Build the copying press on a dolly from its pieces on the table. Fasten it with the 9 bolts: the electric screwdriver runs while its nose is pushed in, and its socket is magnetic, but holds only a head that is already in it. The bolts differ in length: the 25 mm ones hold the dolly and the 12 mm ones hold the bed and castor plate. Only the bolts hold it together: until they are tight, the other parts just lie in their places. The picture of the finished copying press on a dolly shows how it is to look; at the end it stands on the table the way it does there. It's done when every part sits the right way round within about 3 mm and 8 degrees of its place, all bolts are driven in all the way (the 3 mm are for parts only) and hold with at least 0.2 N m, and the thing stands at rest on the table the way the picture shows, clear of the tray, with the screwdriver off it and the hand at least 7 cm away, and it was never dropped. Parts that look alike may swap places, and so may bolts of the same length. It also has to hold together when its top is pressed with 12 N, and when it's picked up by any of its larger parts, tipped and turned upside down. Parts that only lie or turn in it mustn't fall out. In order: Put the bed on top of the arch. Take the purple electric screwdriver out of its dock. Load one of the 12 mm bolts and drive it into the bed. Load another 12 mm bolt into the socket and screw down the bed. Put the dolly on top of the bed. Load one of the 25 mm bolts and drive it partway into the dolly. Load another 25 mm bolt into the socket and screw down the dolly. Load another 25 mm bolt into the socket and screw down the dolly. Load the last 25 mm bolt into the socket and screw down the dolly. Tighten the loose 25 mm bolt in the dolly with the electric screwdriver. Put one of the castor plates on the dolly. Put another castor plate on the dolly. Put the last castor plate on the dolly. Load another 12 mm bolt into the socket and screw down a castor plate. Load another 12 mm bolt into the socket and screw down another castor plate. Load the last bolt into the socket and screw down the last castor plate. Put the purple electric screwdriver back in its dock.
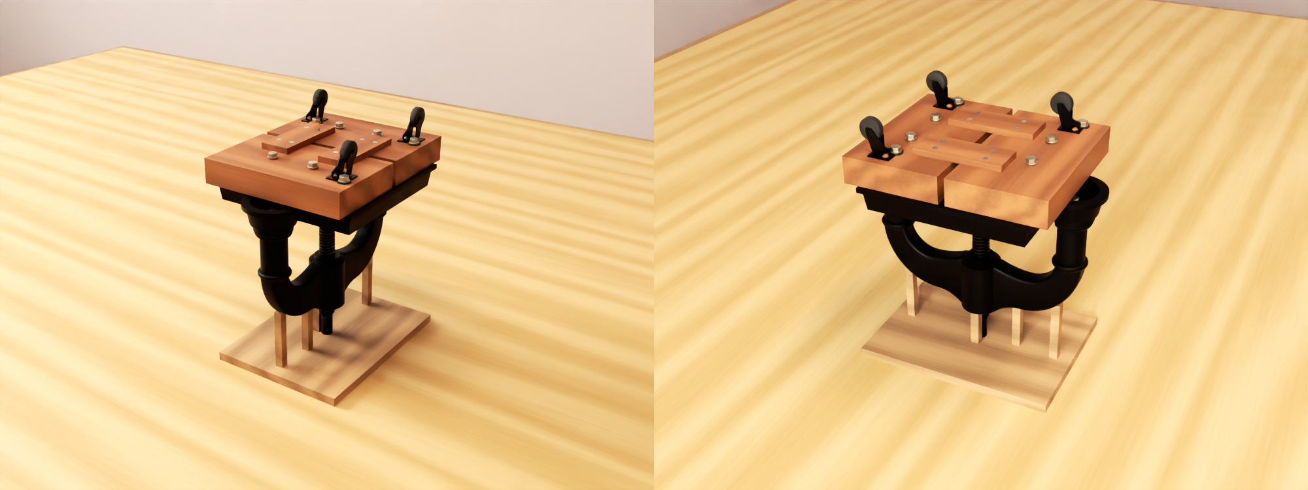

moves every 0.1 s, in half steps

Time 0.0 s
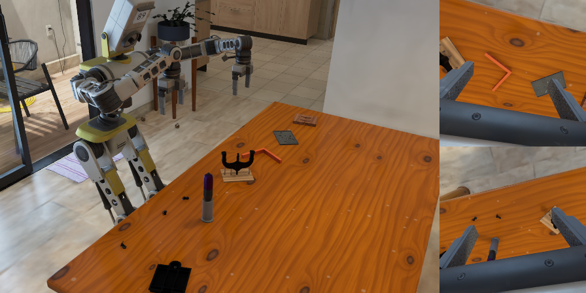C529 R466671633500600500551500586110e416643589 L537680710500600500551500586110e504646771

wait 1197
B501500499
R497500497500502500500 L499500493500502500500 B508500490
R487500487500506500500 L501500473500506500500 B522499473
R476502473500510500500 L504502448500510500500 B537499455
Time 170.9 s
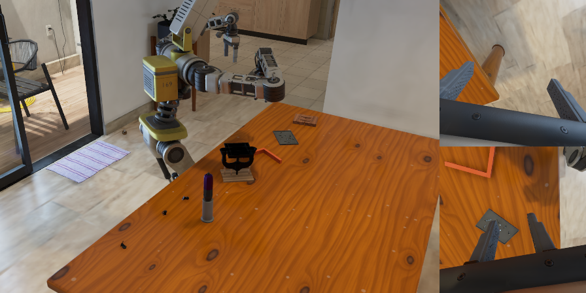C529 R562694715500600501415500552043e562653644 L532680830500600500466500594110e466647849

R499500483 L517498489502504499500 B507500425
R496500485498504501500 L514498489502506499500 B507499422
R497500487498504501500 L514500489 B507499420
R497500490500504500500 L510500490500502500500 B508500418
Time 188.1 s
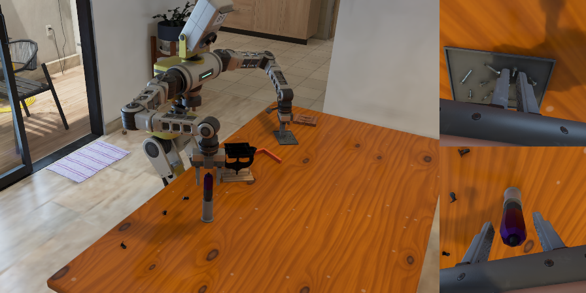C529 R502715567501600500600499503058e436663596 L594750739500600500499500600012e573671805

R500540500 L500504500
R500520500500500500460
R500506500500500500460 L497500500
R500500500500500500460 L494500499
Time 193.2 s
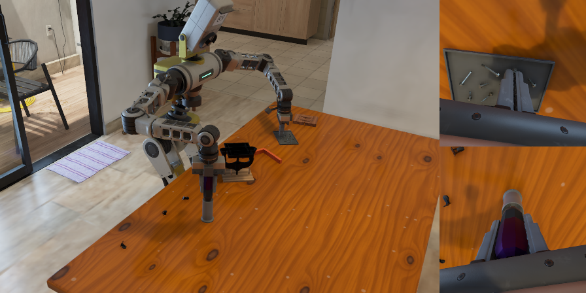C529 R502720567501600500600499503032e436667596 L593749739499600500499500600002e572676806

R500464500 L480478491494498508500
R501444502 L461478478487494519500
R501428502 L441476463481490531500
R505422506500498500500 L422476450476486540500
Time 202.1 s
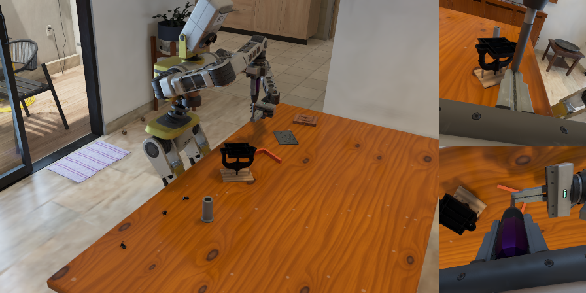C529 R551674691500600501551499586032e513633630 L550707691449518416415500552001e569683807

R500502500500536500500
R500502500500536500500
R500502500500536500500
R500502500500536500500
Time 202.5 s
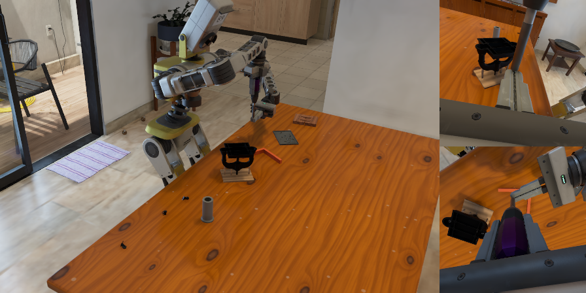C529 R550674691500600501572500569032e512631630 L550707691449518416415500552001e569683807

R500502500500536500500
R500502500500536500500
R500502500500536500500
R500502500499536498500
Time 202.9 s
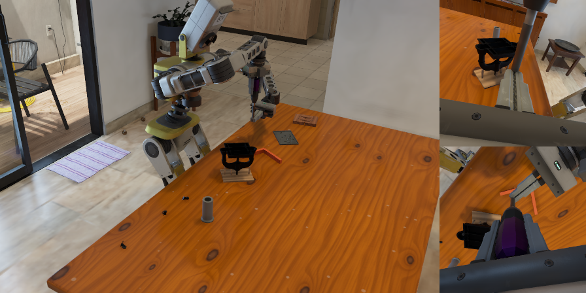C529 R550674691500600501588500548032e511629631 L550707691449518416415499552002e569683807

R500502500499536498500 L500498500
R500500500499536498500
R499500498500536500500
R500500497500536500500
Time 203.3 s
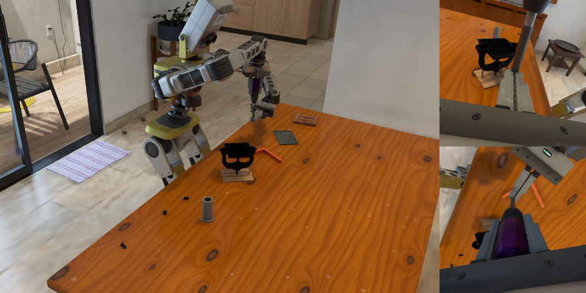C529 R550675691500600501598500522032e510628631 L550707691449517416415500552002e568683807

R500500500500526500500
R500500500499508498500
R500500500499496498500
hold
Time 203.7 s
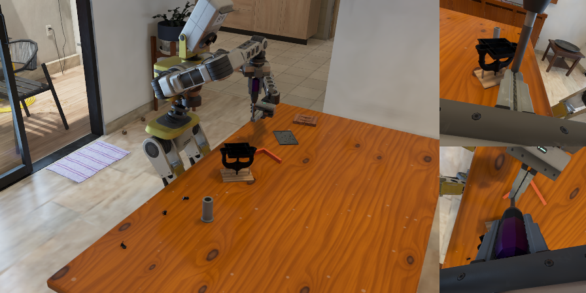C529 R550675691500600501599500516032e510627631 L550707691449517416415500552002e568683807

hold
hold
hold
Re526556494
hold
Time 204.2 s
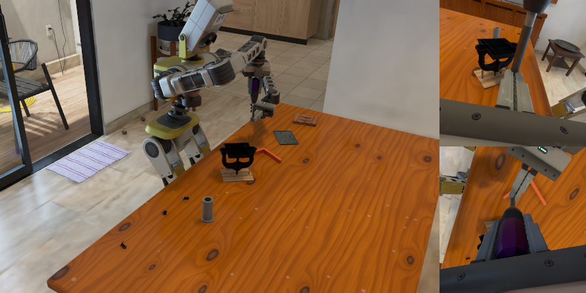C529 R550675691500600501599500517032e512632630 L550707691449518416415500552002e569683807

hold
hold
hold
hold
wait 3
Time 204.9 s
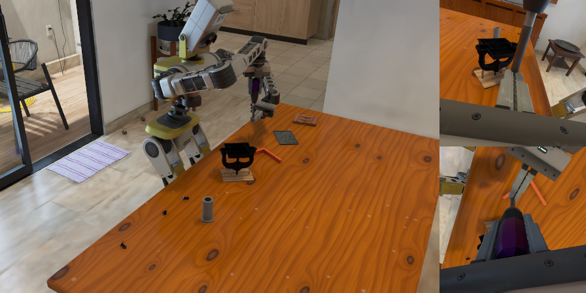C529 R550675691500600501599500516032e513635630 L550707691449517416415499552002e568683807

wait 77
L500500500500500500515
L500500500500500500510
hold
R498498501500498500500
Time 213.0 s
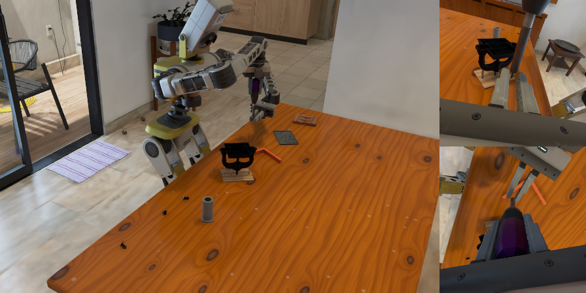C529 R550675691500600501599500516032e513634630 L550707690449517416415500552012e569683807

R500496500 L501500502
R497494497 L505502506
R492494491 L509504514
R485494479500502500500 L511506522504502502500
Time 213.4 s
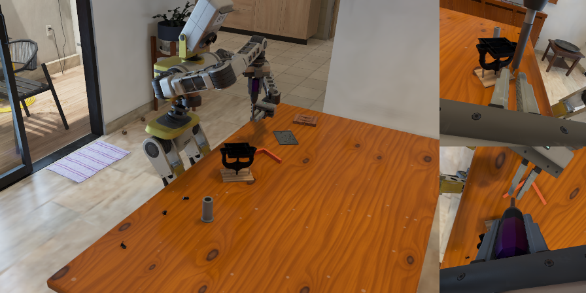C529 R550675690500600501598500517032e513634629 L551707692449517416415499552012e568683808

R476494465500506500500 L513512528513502503500
R465498448500508500500 L514528533525504505500
R457504435500510500500 L513544538540504508500
R452508426500510500500 L515560537557502510500
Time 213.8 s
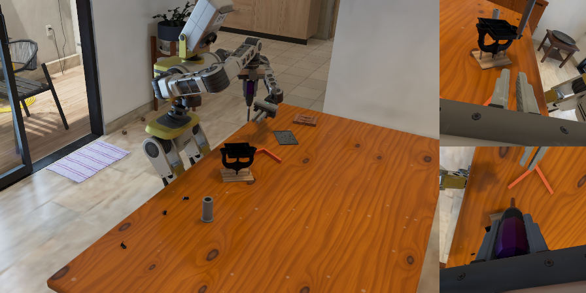C529 R543675679501600501599499512032e505636619 L554713699446530422416486553012e567679810

R451508421498512501500 L521572538569500505500
R447508420500514503500 L530574540574494501500
R444510419501514502500e418516441 L543570545576484497503
R444512419500512500500 L558564548573476491500
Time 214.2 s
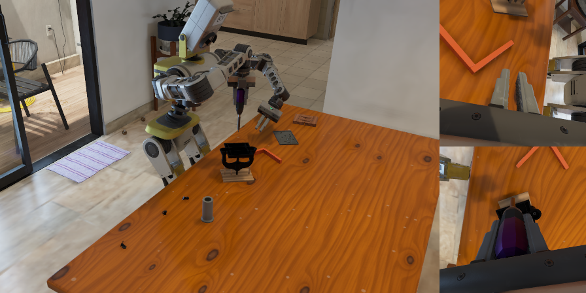C529 R531677662500600501600500502032e489640605 L560728708448565445415460534015e572675806

R445512421498512501500 L570556551568468485494
R452514426498512501500 L582544552564462481500
R459516435500510500500 L589532554559458477500
R468518451500508500500 L593522553552454472500
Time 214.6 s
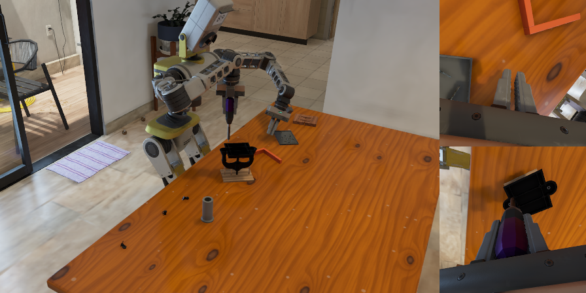C529 R521681646501600501600499494032e471646597 L578738719470591472406466491008e575672802

R476518465498506501500 L590512550545454470500
R488516482 L581504545537458472500
R495510494 L565500537529466476500e511486485
R500504500e494498499 L544498526522476482500
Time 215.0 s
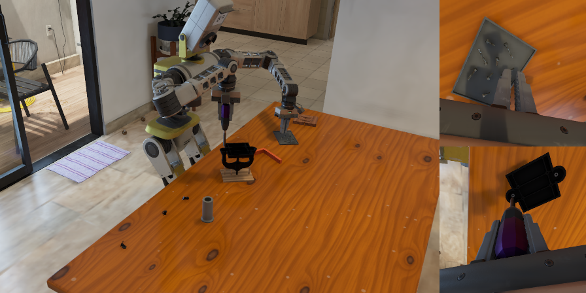C529 R517685641500600500600500491032e465649595 L595740729494600494411492456008e577669800

L527496517514484489500
L510498510
L503500503502498499500
L500500500
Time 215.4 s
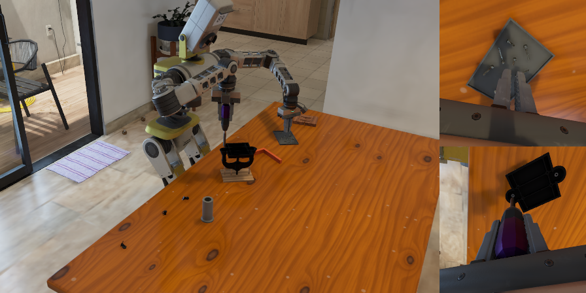C529 R518685641500600500600500491032e465648595 L599740731500600500414500449008e578668799

hold
hold
L500500500
hold
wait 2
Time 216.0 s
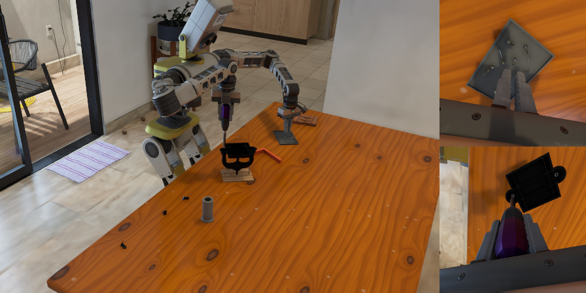C529 R518685641500600500600500491032e465648595 L599740731500600500414500449008e578668799

hold
hold
hold
hold
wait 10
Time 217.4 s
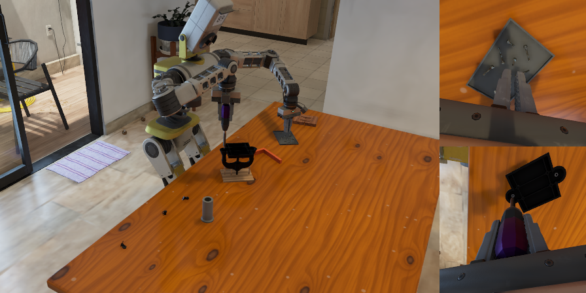C529 R518685641500600500600500491032e465648595 L599740731500600500414500449008e578668799

hold
hold
hold
hold
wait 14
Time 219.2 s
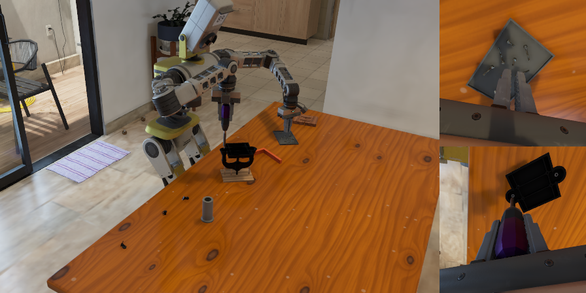C529 R518685641500600500600500491032e465648595 L599740731500600500414500449008e578668799

hold
hold
hold
hold
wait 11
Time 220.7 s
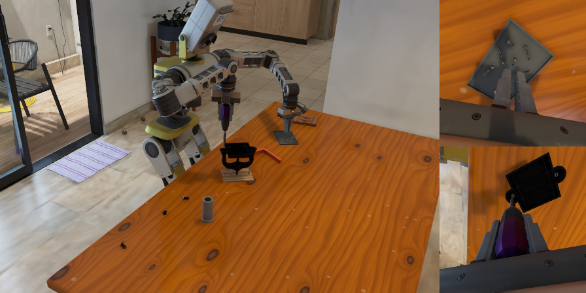C529 R518685641500600500600500491032e465648595 L599740731500600500414500449008e578668799

hold
hold
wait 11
R500502500 L500504500
R501510502 L500514500500502500500
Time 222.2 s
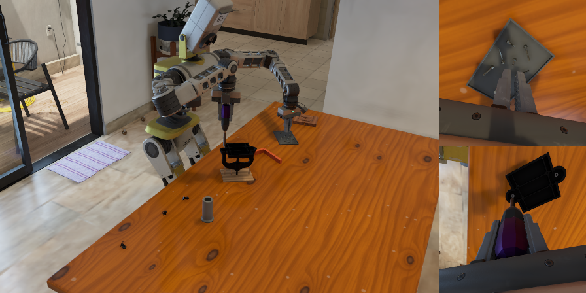C529 R518685641500600500600500491032e465648595 L599740731500600500414500449008e578668798

R503514503 L498528501
R501512502 L498538501500504500500
R500510500 L498538501
R498508501 L498530501
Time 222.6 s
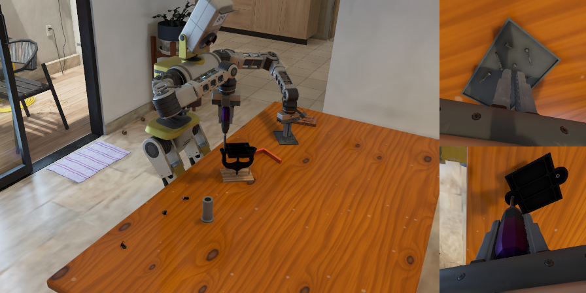C529 R518688641500600500600500491032e465650595 L598747731500600500413500451008e578671797

R498504501 L501520502
R500502500 L500514500
L500508500500500500503
R500500500 L500504500500500500503
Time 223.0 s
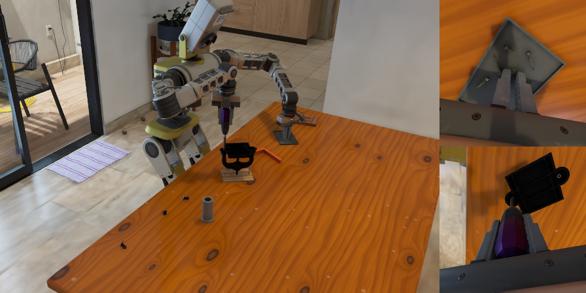C529 R518689641500600500600500491032e465650595 L598750731500600500413500451011e578672797

L502500499500500500497
L502500496
L502502496
hold
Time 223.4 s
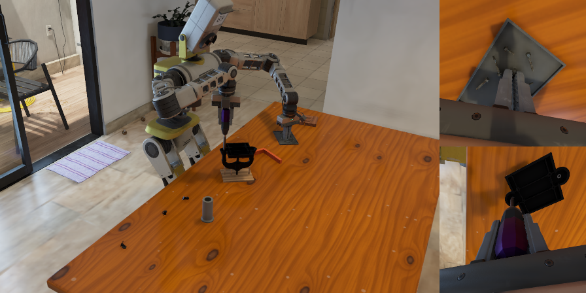C529 R518689641500600500600500491032e465650595 L599750731500600500413500451005e578672796

L502504499499502498495
hold
L500504500500500500500
hold
hold
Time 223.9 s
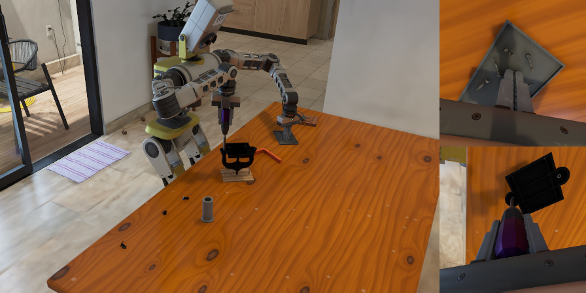C529 R518689641500600500600500491032e465650595 L599750731500600500413500451002e578672796

hold
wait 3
Re527566498 Le483550511
hold
hold
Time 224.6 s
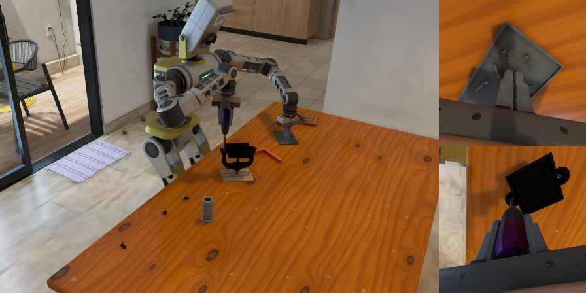C529 R518689641500600500600500491032e468659595 L599750730500600500413500451002e577678797

hold
hold
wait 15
R501500502
R501504502
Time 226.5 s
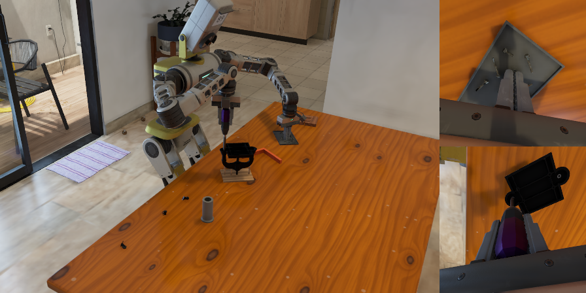C529 R518689641500600500600500491032e468659595 L599750730500600499413500451002e576678797

R501506502
R500504500
R500502500
hold
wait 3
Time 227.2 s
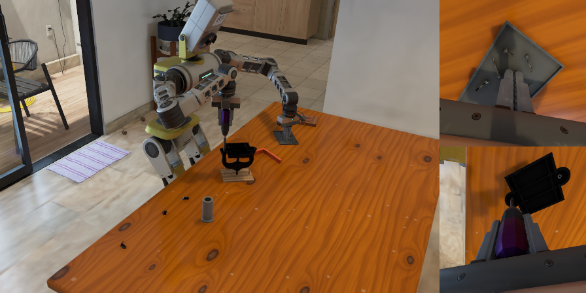C529 R518690641500600500600500491032e468659595 L599750731500600499413500451002e576678797

Re503514500
Le498500501
Re500506500
Le499492498
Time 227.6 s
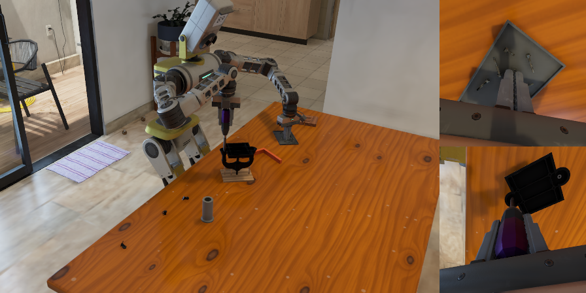C529 R518690641500600500600500491032e469660595 L599750731500600500413500451002e576679798

Re500506500
hold
hold
hold
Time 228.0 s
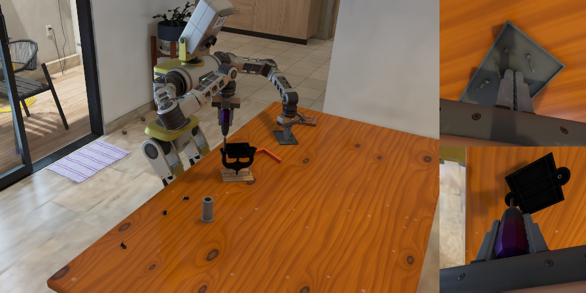C529 R518690641500600500600500491032e469661595 L599750731500600500413500451002e576680798

R502498499
hold
hold
R500500500
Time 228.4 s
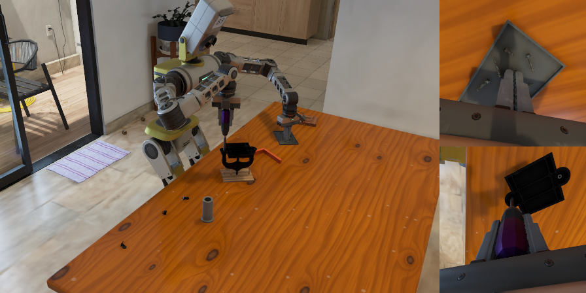C529 R518690641500600500600500491032e469661595 L599750731500600500413500451002e576680798

R500502500
hold
R502504499
hold
hold
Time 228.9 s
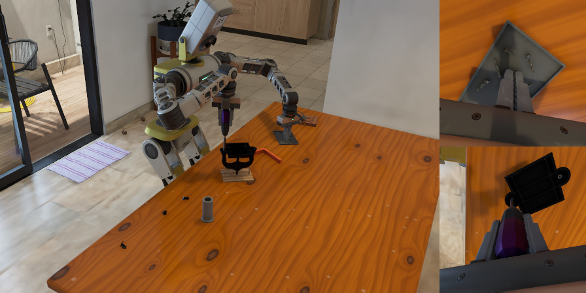C529 R518690641500600500600500491032e469661595 L599750731500600500413500451002e576680798

R500502500
Re506520501
Le500500500
Re502508499
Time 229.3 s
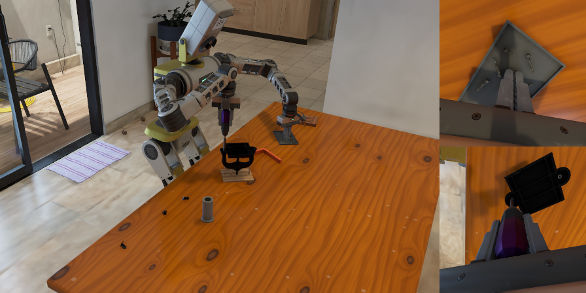C529 R518690641500600500600500491032e469662595 L599750731500600500413500451002e577681798

hold
hold
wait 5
R500498500
R502494499
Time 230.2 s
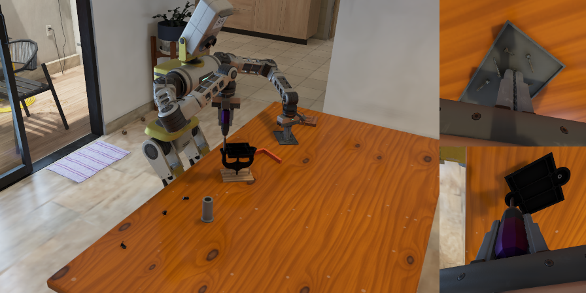C529 R518690641500600500600500491032e470663595 L599750731500600500413500451002e577680798

hold
R500496500
R500500500
R500502500
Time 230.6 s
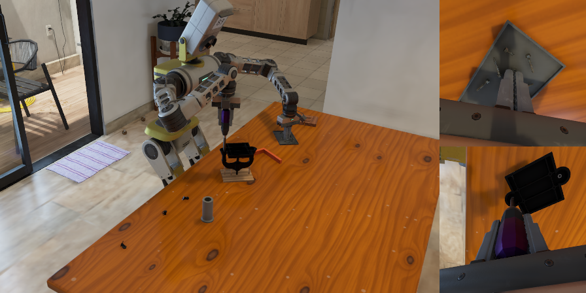C529 R518690641500600500600500491032e470663595 L599750731500600500413500451002e577680798

R500504500
hold
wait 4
Re508522501
Le500498500
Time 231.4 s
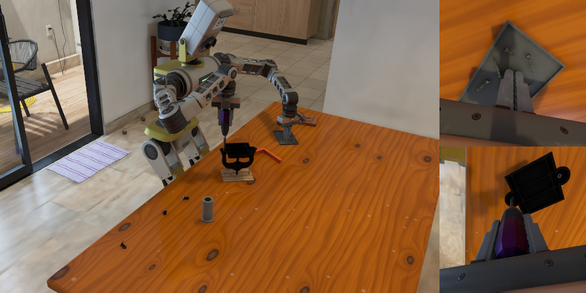C529 R518690641500600500600500491032e470664595 L599750731500600500413500451002e577681798

Re503510500
R500502500500500500500
hold
hold
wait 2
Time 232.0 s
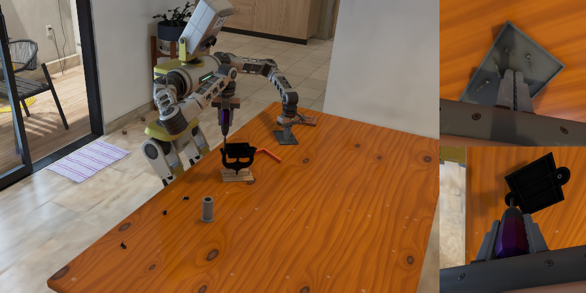C529 R518690641501600500600499491032e471665595 L599750731500600500413500451002e577680798

R502508499
R502512499
R500512500
R500512500
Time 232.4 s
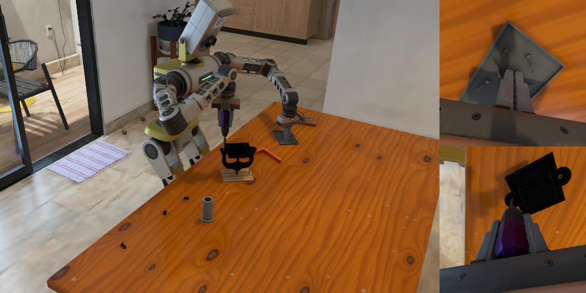C529 R518691641501600500600499491032e470666595 L599750731500600500413500451002e577680798

hold
hold
hold
hold
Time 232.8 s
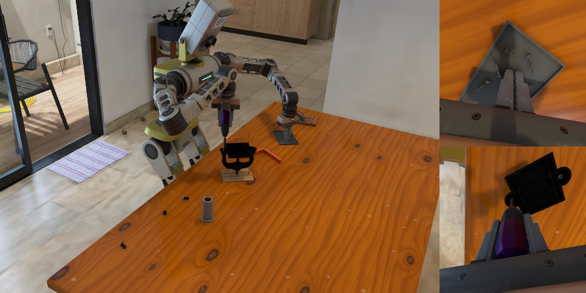C529 R518691641501600500600499491032e470666595 L599750731500600500413500451002e577680798

Re503514500
R500510500
L498498501
L498492501
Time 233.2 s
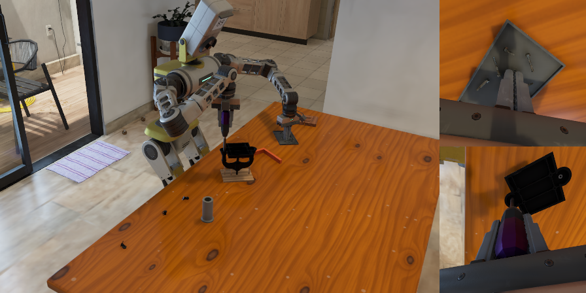C529 R518692641501600500600499491032e471667595 L599750731500600500413500451002e577681798

L491482495495504504500
R502510499 L479476487490512510500
L455478477483524517500
L434478467472536523500
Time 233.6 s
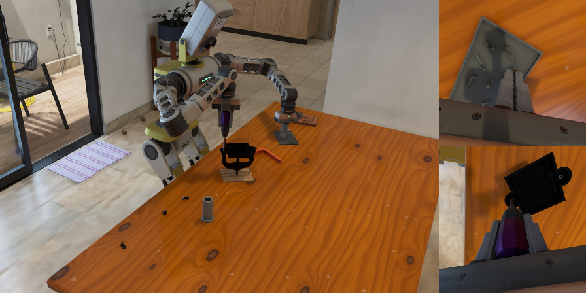C529 R518692641500600500600500491032e471667595 L592746727491599491408488464002e576680800

R500510500 L415478456462546529500
L406478448453550531500
L403470445445550530500
L407458444438546528500
